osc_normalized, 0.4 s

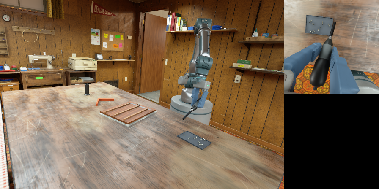R 364 230 910, 22 6 -97, -15 -98 -9, 31. Base. Camera 1193 682 1213, -64 -71 -28, -75 66 7

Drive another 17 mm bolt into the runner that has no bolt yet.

[0.008, 0.251, -0.189, -0.110, -0.040, 0.290, 0.52, 0.000, 0.000, 0.000]
